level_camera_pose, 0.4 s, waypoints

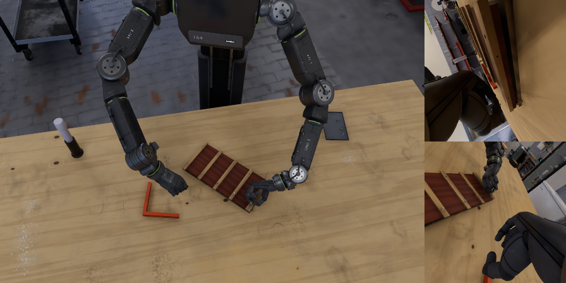R -120 1089 522, 0 100 0, 94 0 -33, 12, tips 14 22 90, 14 56 92, 5 36 62, -8 34 55, -18 33 50. L 147 1161 491, -50 42 -76, 82 -5 -57, 0, tips 15 -33 90, 16 -44 92, 6 -37 59, -8 -35 52, -18 -33 47. Base. Camera 1200, 1 84 55, 100 -1 0
R470772380500600500594500467012t500500500i500500500m500500500r500500500l500500500 L537790373450542424582495443000t500500500i500500500m500500500r500500500l500500500 B500500500

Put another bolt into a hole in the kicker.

Ri501501500 L536791373451542424582495444000t500499500i500501500
